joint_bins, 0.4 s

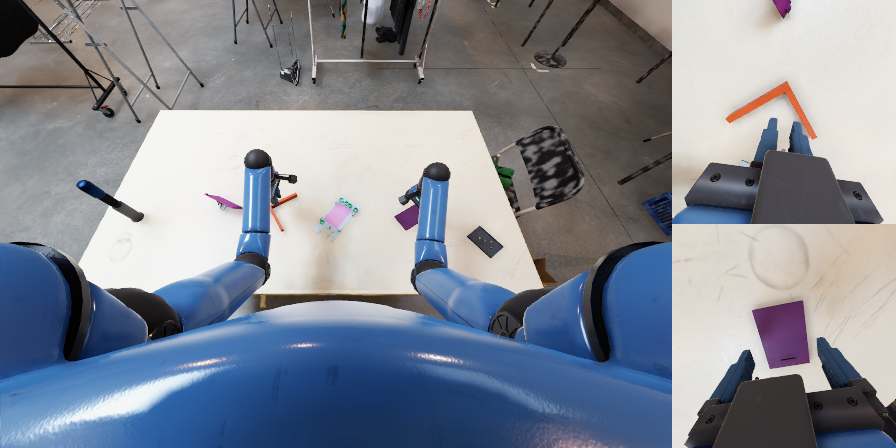R joints 11 18 85 0 -102 47, 535 -307 54, 0 0 -100, -85 -53 0, 90. L joints 2 21 86 0 -103 79, 573 233 87, 7 1 -100, 99 -16 7, 20. Torso joints 676. Base. Head 0 63. Camera 93 0 821, 45 0 -89, 0 -100 0

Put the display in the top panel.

128 128 120 128 136 128 243 128 128 128 128 128 128 54 128 128 128 128 128 128
